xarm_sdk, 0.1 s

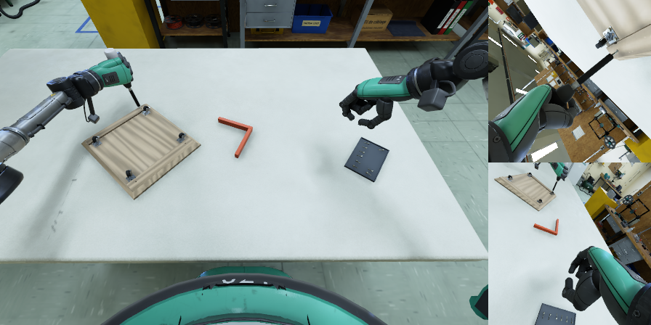R 469 -270 192, -1 0 -100, 71 71 0, 2, tips 17 35 106, 18 59 108, 6 43 74, -10 40 66, -22 39 60. L 758 406 164, 96 26 -10, -25 96 15, 0, tips 35 -64 102, 20 -37 68, 5 -36 68, -9 -32 64, -22 -31 61. Base. Head 0 52. Camera 112 0 562, 54 0 -84, 0 -100 0
right.set_servo_cartesian([469.0, -269.6, 191.8, -179.9, -0.4, 135.0])
right.set_gripper_position(16)
right.move_thumb(17.1, 34.7, 106.2)
right.move_index(18.4, 59.4, 108.2)
right.move_middle(6.2, 43.5, 74.1)
right.move_ring(-9.7, 40.0, 66.3)
right.move_little(-21.5, 38.7, 60.0)
left.set_servo_cartesian([757.7, 406.2, 164.0, 123.9, 79.5, 138.8])
left.set_gripper_position(0)
left.move_thumb(34.7, -63.6, 102.5)
left.move_index(19.9, -37.4, 68.0)
left.move_middle(5.5, -35.9, 68.1)
left.move_ring(-9.2, -32.2, 63.5)
left.move_little(-21.9, -30.8, 61.2)
base.move(0.0, 0.0, 0.0)
head.move(0.1, 52.0)

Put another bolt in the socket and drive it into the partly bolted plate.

right.set_servo_cartesian([468.7, -269.8, 192.2, -179.9, -0.3, 135.0])
right.set_gripper_position(13)
right.move_thumb(17.2, 34.5, 106.3)
right.move_index(17.5, 59.3, 108.2)
right.move_middle(6.3, 44.3, 73.9)
right.move_ring(-9.7, 40.5, 65.7)
right.move_little(-21.4, 38.7, 60.0)
left.set_servo_cartesian([756.5, 406.0, 167.3, 124.3, 79.5, 139.2])
left.move_thumb(34.5, -65.6, 102.3)
left.move_index(20.9, -46.4, 56.9)
left.move_middle(5.1, -44.6, 60.1)
left.move_ring(-10.5, -41.1, 54.7)
left.move_little(-21.8, -39.7, 49.1)
base.move(0.1, -0.2, 0.0)
head.move(0.2, 52.0)
